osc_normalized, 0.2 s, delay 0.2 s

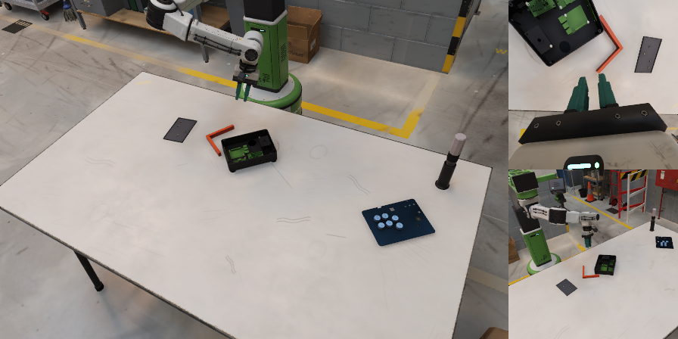R 602 272 956, 24 -20 -95, 40 -87 28, 22. Base. Camera 1654 1030 1897, -56 -40 -73, -49 86 -9

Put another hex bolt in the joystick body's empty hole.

[0.065, -0.247, -0.121, -0.009, -0.167, -0.214, 0.53, 0.000, 0.000, 0.000]
